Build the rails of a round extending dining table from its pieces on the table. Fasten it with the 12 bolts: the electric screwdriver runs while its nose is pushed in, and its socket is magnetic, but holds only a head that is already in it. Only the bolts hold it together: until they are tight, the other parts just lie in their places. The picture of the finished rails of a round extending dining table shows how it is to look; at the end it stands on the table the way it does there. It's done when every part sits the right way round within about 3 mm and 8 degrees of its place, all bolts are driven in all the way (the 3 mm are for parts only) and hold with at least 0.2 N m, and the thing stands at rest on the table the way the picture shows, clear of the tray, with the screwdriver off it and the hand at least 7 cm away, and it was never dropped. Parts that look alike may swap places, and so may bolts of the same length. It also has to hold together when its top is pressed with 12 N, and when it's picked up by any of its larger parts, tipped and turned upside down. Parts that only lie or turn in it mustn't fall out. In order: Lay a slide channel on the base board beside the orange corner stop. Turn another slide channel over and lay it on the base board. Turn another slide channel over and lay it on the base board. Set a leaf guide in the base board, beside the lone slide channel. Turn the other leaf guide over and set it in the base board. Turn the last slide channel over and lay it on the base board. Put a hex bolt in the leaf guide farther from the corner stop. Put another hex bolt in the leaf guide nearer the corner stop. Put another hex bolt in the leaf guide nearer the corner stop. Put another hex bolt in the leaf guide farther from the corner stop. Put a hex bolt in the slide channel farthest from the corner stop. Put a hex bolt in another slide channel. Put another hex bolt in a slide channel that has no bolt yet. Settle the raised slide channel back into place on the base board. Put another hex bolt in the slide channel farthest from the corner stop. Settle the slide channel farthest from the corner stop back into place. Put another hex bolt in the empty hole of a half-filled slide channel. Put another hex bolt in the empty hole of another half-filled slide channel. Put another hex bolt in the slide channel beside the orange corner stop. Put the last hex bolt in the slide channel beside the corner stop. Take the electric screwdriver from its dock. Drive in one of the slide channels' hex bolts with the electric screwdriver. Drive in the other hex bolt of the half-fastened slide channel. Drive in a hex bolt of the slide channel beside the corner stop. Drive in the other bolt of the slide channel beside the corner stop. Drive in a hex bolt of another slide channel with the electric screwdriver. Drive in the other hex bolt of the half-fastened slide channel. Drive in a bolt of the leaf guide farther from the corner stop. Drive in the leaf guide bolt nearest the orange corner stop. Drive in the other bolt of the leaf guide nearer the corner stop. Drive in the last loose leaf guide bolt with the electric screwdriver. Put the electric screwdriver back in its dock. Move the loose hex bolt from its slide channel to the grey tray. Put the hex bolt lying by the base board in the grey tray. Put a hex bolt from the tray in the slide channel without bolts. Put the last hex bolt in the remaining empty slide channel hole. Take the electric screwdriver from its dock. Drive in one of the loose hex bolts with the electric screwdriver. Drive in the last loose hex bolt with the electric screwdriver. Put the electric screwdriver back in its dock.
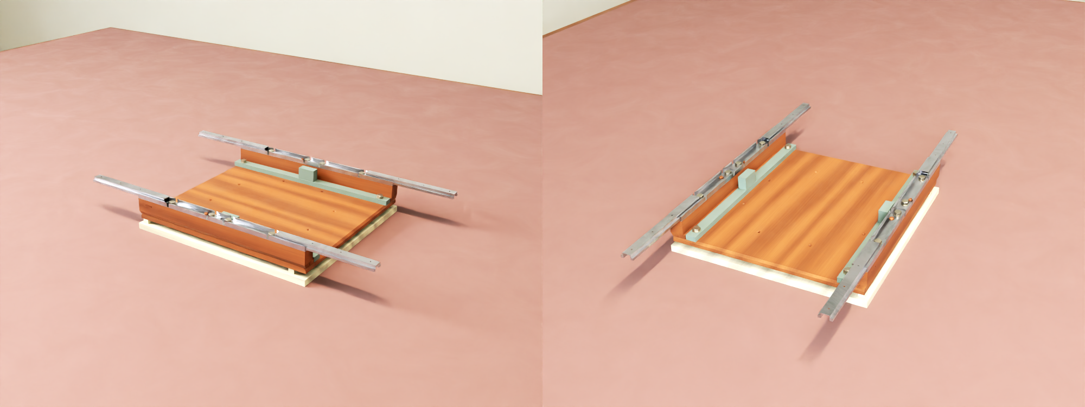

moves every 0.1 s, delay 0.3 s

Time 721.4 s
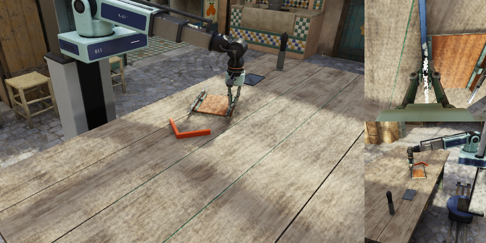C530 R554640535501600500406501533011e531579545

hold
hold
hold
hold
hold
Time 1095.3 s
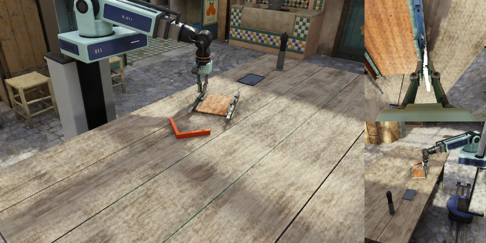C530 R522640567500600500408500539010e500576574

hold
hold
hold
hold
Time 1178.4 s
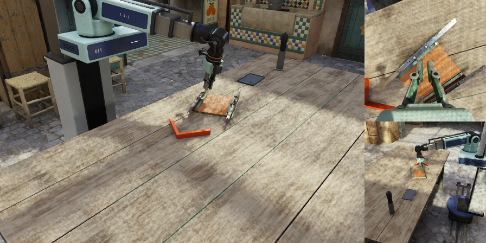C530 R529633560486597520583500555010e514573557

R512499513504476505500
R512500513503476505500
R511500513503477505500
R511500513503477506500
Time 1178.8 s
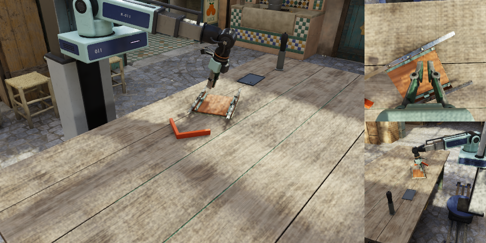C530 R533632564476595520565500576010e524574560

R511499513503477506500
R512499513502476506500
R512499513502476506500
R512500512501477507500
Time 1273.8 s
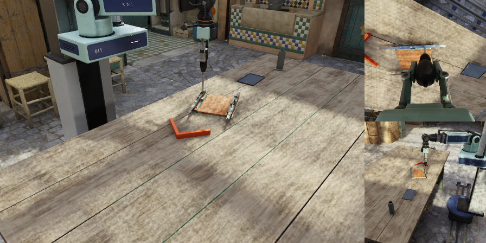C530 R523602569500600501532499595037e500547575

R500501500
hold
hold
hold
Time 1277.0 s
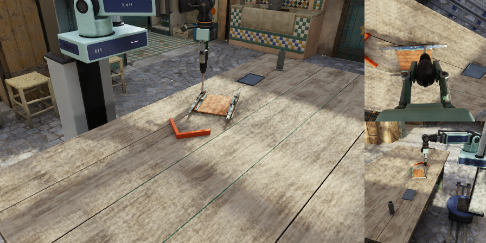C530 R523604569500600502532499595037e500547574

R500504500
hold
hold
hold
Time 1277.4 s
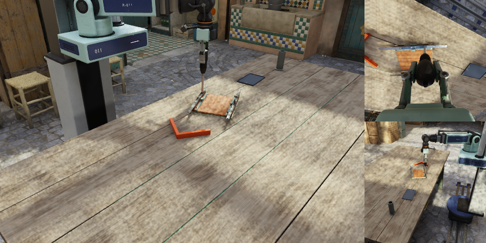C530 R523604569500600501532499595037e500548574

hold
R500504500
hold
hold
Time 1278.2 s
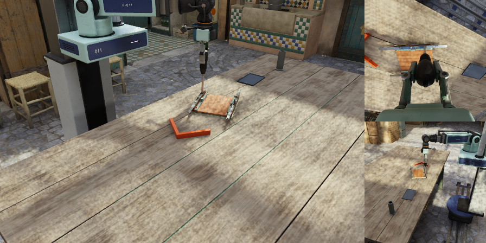C530 R523604569500600501532499595037e500548574

hold
hold
R500504500
hold
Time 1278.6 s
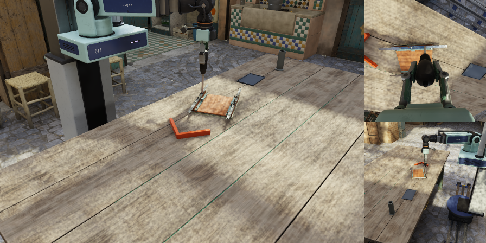C530 R523604569500600501532499595037e500548574

hold
hold
hold
hold
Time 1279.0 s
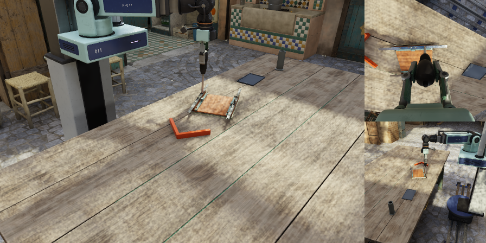C530 R523605569500600501532499595037e500548574

hold
hold
hold
hold
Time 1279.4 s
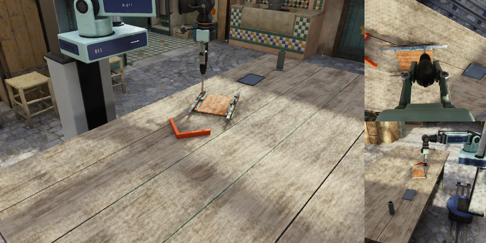C530 R523605569500600501532499595037e499548574

hold
R500504500
hold
hold
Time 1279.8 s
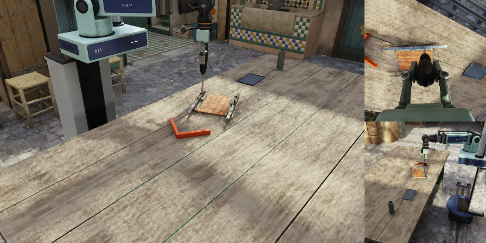C530 R523605569500600501532499595037e499549574

hold
hold
R500504500
hold
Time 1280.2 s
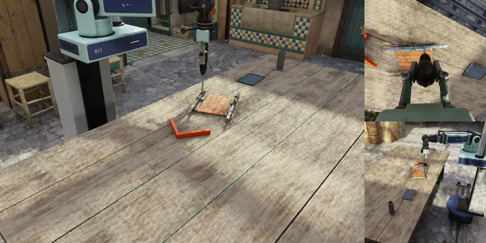C530 R523605569500600501532499595037e499549574

hold
hold
hold
R500504500
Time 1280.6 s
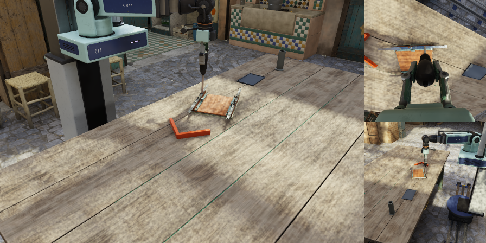C530 R523605569500600501532499595037e499549574

hold
hold
hold
hold
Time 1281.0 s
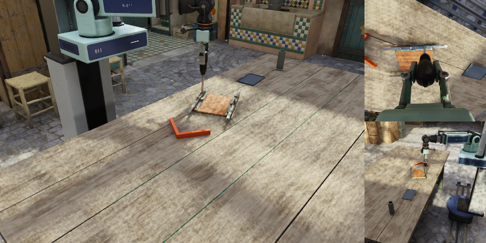C530 R523605569500600501532499595037e499549574

hold
R500504499
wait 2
R501504500
hold
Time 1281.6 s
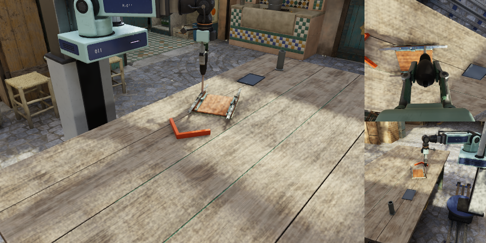C530 R523605569500600501532499595037e499549574

hold
hold
hold
hold
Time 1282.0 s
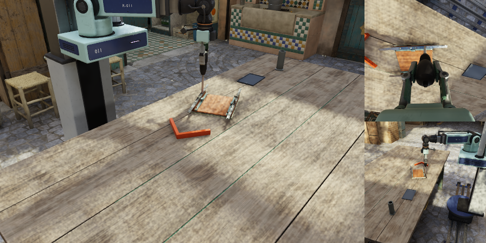C530 R523605569500600501532499595037e500549574

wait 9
R500503499
R499501498502500499500
R498499495504500499500
R496499488509500497500
R494501482513500496500
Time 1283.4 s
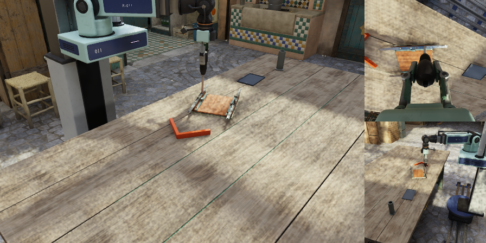C530 R523605569500600501532499595037e500549574

R491503477517500494500
R490504475518500494500
R490506474519500493500
R491508474519500494500
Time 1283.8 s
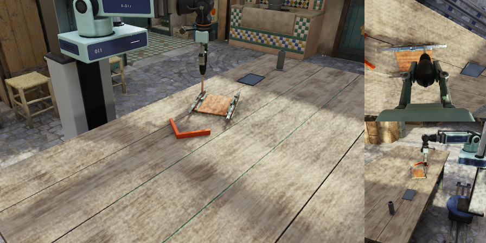C530 R522605565502600509532490594037e497549568

R492509476518500495500
R493508480515500495500
R495506486511500497500
R497503492506500498500
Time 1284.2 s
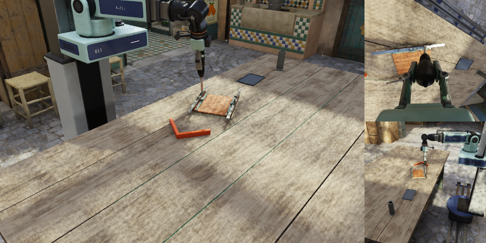C530 R519606557510595530531468590037e491552551

R499499496
R499495499
R500491502497500501500
R501488505494500502500
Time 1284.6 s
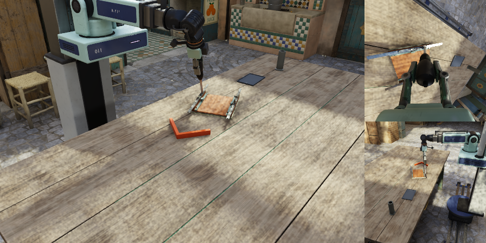C530 R517608551515589544529454584037e489557540

R503488508489500504500
R503489508485500505500
R503491508482500506500
R503492507481500506500
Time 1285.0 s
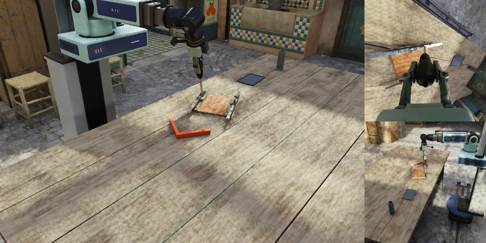C530 R517606552514590542529456585037e489554542

R503493507482500505500
R502493506483500505500
R502494505486500504500
R501494504488500504500
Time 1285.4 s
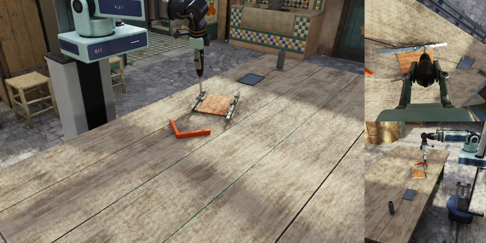C530 R518603554507597522532477592037e493548555

R501496503492500503500
R501497502494500502500
hold
R500499501498500501500
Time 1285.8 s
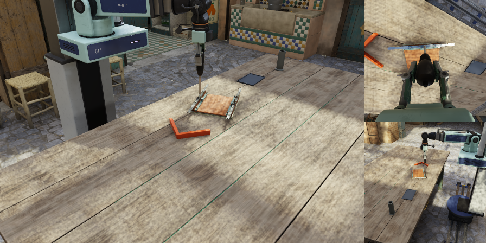C530 R519601556502600507532493594037e495546561

hold
hold
R500499500
hold
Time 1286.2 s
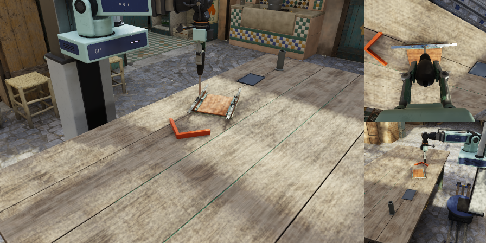C530 R519601556500600501532499595037e496545564

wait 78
R499500497
R498501493
R497502492
R498502493
hold
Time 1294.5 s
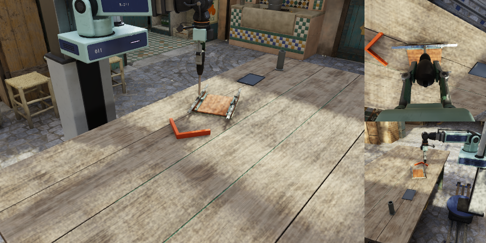C530 R519601556500600501532499595037e496545564

hold
hold
hold
hold
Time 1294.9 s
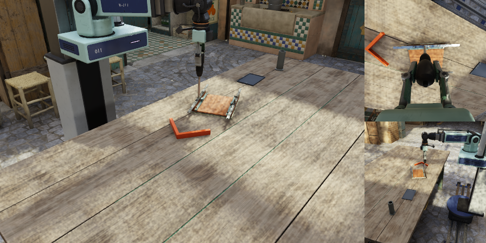C530 R518602554500600501532499595037e496546563

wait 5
R499500500
hold
hold
R500500500
R500501500
hold
R500501500
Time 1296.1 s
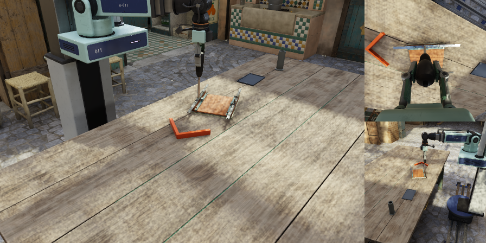C530 R518602554500600501532499595037e495546562

R499501500
hold
hold
hold
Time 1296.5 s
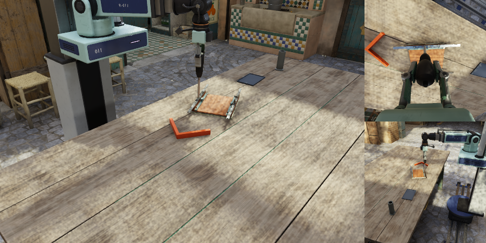C530 R518603554500600501532499595037e495547562

hold
hold
hold
hold
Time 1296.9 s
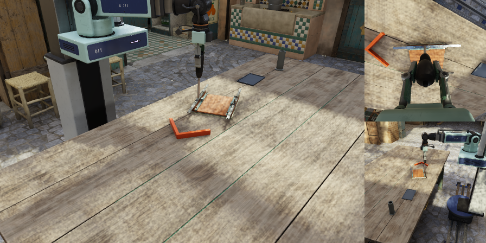C530 R518603554500600501532499595037e495547563

hold
hold
R500499500
R501499499
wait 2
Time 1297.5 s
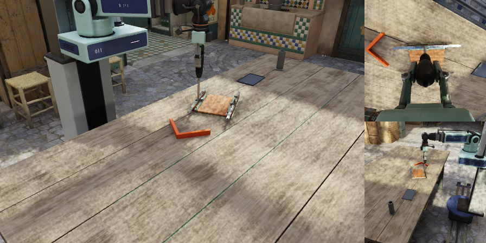C530 R518603554500600501532499595037e495547563

R500499499
hold
hold
hold
hold
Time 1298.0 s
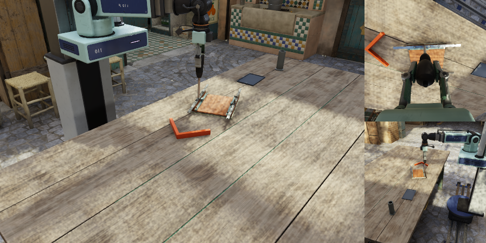C530 R518603554500600501532499595037e495547562

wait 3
R500500500
R500502500
R500503500
R500505500
hold
hold
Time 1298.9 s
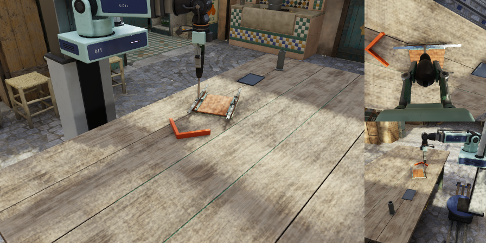C530 R518603554500600501532499595037e495547562

hold
hold
R500503500
R500504500
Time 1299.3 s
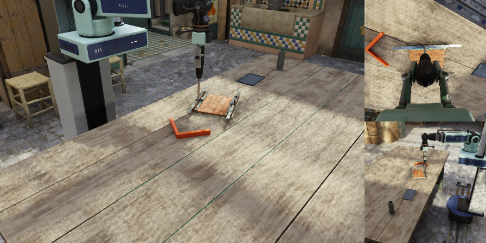C530 R518604554500600501532499595037e495548562

hold
hold
hold
hold
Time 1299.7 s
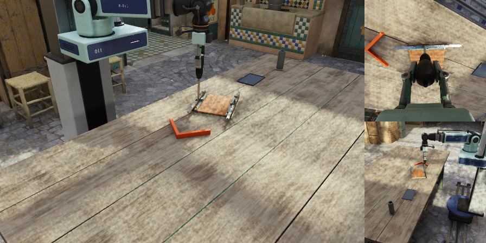C530 R518604554500600501532499595037e495548562

R500504500
hold
hold
hold
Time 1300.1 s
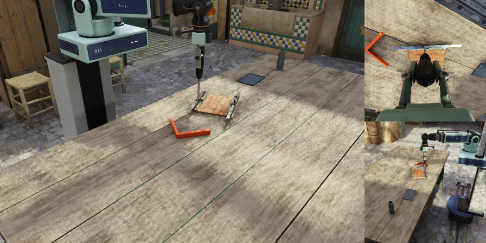C530 R518604553500600501532499595037e495548562

R500504500
hold
R500504500
hold
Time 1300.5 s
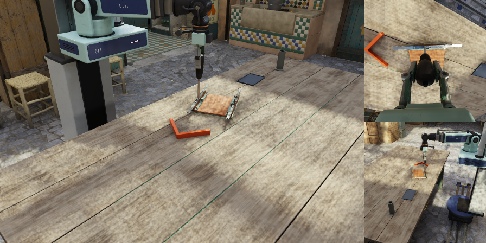C530 R518604554500600501532499595037e495548562

R500504500
hold
hold
hold
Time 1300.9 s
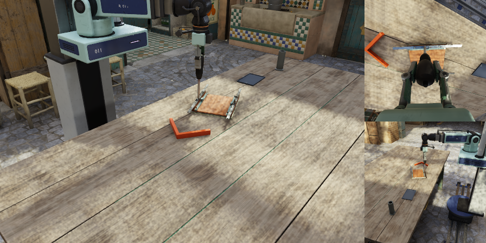C530 R518604554500600501532499595037e495548562

hold
hold
hold
hold
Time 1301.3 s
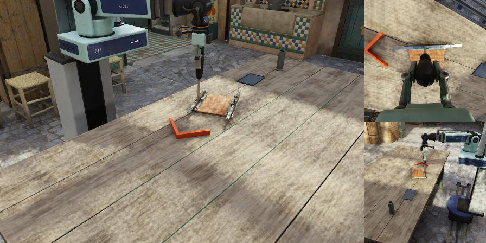C530 R518605554500600501532499595037e495548562

hold
hold
hold
R500504500
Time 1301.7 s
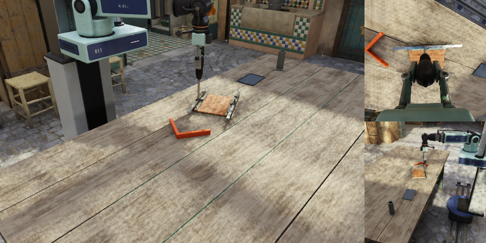C530 R518605554500600501532499595037e495548562

hold
hold
hold
R500504500
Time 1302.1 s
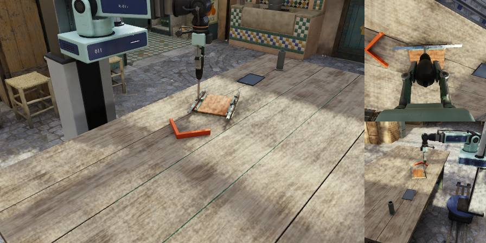C530 R518605554500600501532499595037e495549562

hold
hold
hold
hold
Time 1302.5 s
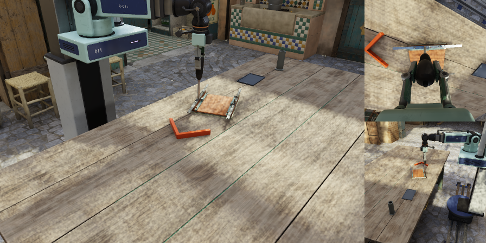C530 R518605554500600501532499595037e495549562

R500504500
hold
hold
hold
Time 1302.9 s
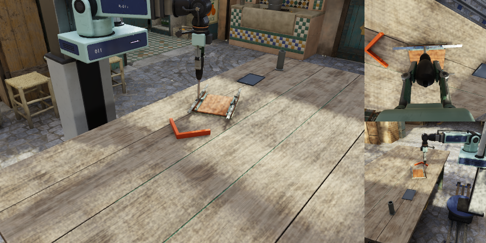C530 R518605554500600501532499595037e495549562

hold
R500504500
hold
hold
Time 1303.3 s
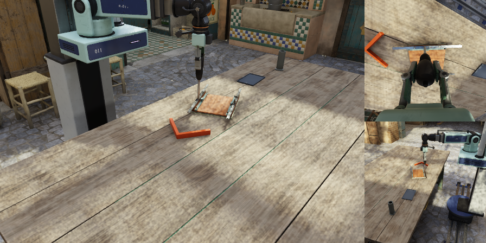C530 R518605554500600501532499595037e495549562

hold
hold
hold
hold
hold
hold
hold
R500505500
hold
R500504500
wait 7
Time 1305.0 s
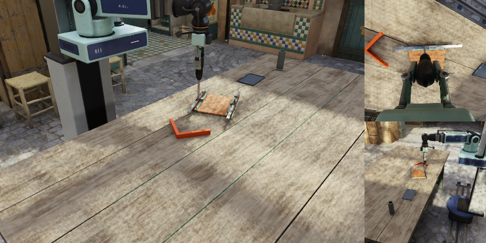C530 R518605554500600501532499595037e495549562

hold
hold
hold
hold
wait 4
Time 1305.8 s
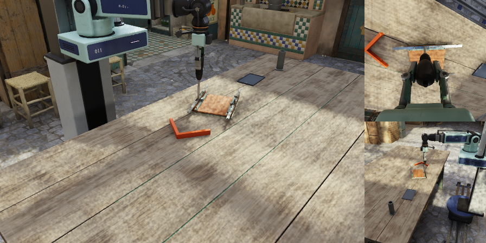C530 R518605554500600501532499595037e495549562

hold
hold
hold
hold
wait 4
